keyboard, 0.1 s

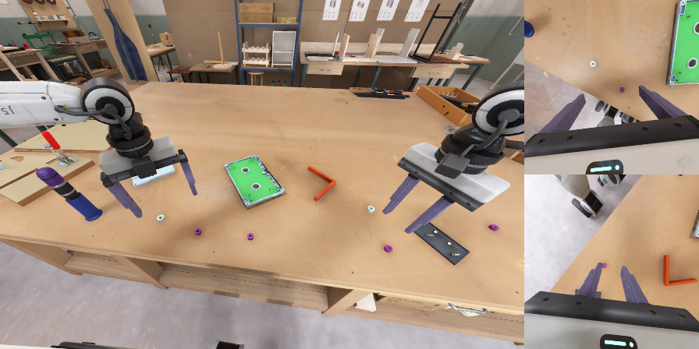R 323 353 229, -4 100 -1, -43 -1 90, 45. L -252 367 293, 0 100 0, 85 0 52, 128. Base. Camera 514, 0 68 73, 100 0 0

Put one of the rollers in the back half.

R> d10 f20 s1 e3 x10 L> f1
